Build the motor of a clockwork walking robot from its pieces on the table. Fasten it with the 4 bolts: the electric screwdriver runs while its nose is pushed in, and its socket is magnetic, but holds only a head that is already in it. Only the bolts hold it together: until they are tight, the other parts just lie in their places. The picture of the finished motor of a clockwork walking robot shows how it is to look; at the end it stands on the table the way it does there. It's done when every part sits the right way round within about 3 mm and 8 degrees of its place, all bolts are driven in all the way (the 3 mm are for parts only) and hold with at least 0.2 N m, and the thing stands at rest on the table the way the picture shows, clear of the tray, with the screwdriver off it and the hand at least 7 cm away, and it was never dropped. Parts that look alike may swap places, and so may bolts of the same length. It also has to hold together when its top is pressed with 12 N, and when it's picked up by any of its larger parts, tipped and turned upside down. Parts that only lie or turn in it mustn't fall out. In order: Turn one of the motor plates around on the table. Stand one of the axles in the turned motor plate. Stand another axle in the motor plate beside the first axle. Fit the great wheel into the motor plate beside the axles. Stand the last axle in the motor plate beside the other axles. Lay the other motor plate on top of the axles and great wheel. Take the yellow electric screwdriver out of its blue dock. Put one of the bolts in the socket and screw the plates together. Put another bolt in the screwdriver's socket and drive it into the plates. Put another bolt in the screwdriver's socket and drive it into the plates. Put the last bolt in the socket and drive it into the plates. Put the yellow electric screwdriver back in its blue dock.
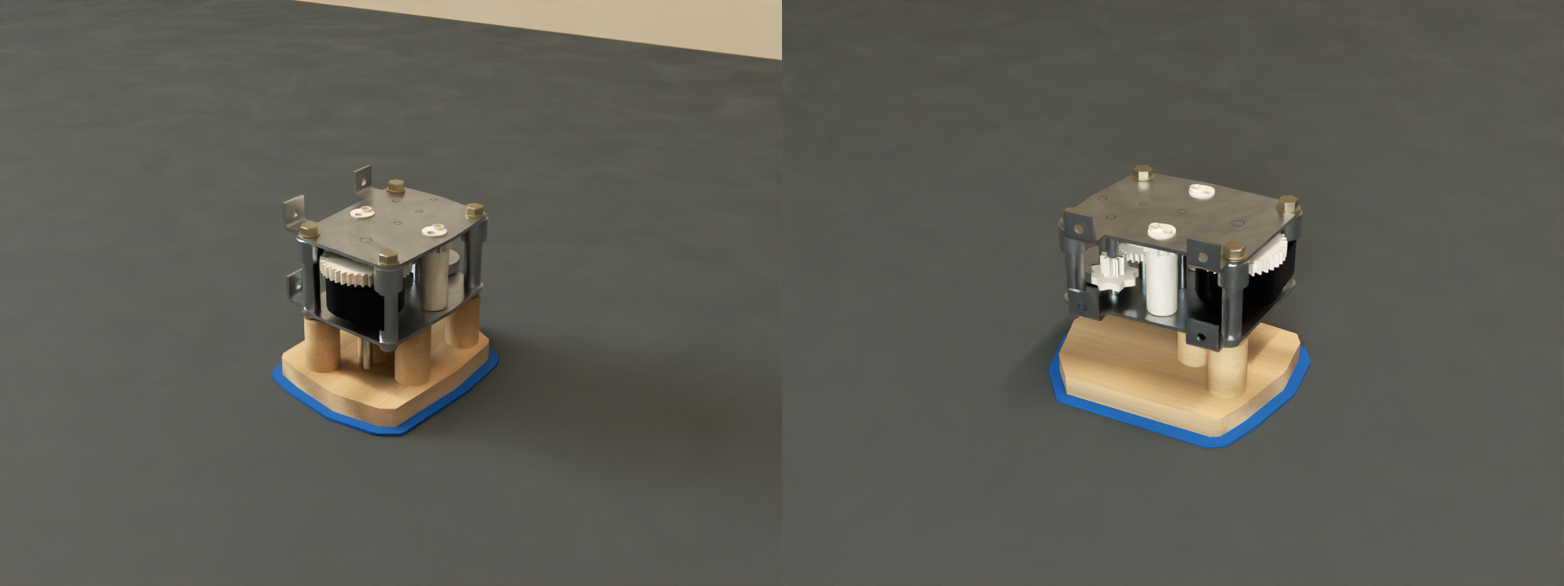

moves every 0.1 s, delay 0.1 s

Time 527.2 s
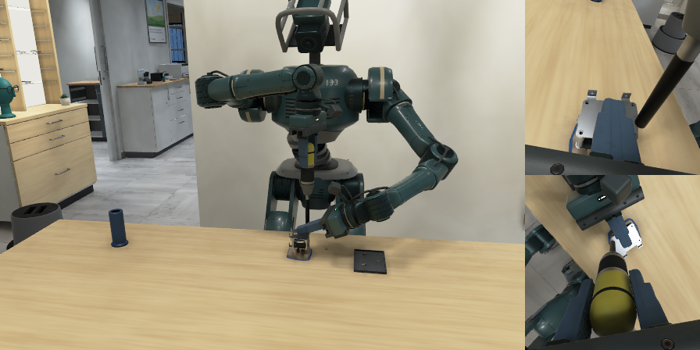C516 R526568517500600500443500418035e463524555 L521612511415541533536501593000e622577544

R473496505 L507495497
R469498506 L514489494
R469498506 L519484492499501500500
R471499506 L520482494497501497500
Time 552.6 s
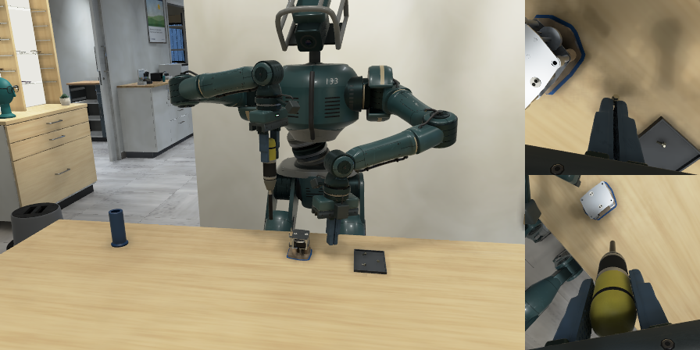C516 R503566521500600500443500418035e443524565 L542620510491600503595507530002e616551532

R511500496 L503484496508488515500
R517500493 L503484496509488516500
R521500491 L503485496510488515500
R523500491 L503486496511488515500
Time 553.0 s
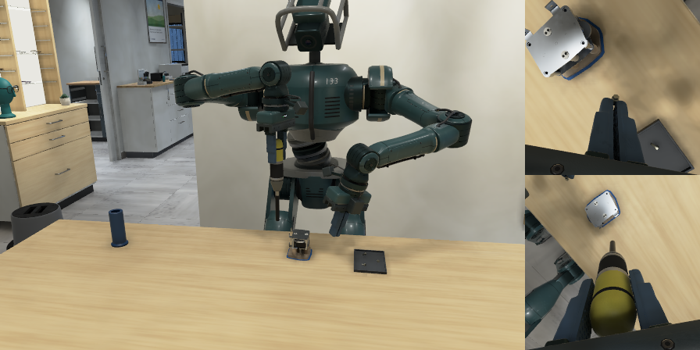C516 R510567518500600500443500418035e450524561 L543612508466593513583523550002e628553536

R523500491 L503488496512489515500
R524499491 L503489495512489514500
R524499490 L504491495512489514500
R523500490 L504493496513490514500
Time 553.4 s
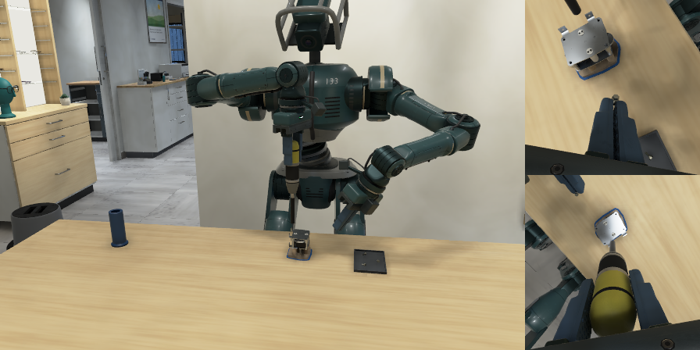C516 R518567515500600500443500418035e457524558 L544607506447582521570528566002e633555539

R522500490 L504494495514491513500
R522500491 L504495495514491513500
R523500491 L504498496514491513500
R523500490 L504501496514492512500
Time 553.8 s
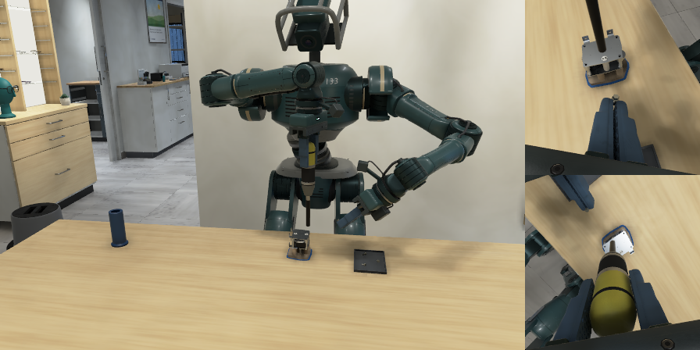C516 R529568510500600500443500418035e470524554 L547605504427563528552524582002e637561543

R523500490 L503503496515494511500e497511503
R522500491 L503506495514495511500
R518500493 L504509496513495510500
R512499495 L504511497513495510500
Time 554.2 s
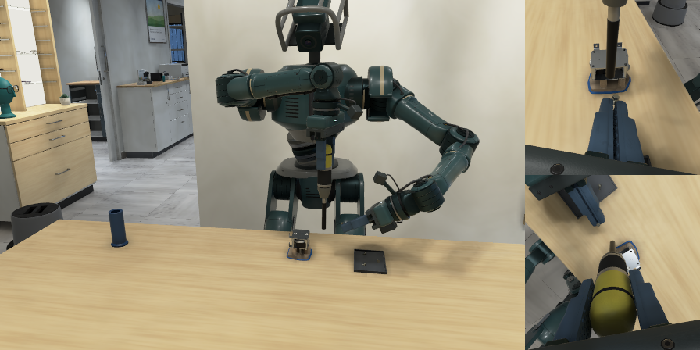C516 R537568506500600500443500418035e478524552 L548607501417546532543515589002e636565544

R506499498 L502512498512496508500
L499513499510497507500
L494510501508498506500
L489508503506499504500
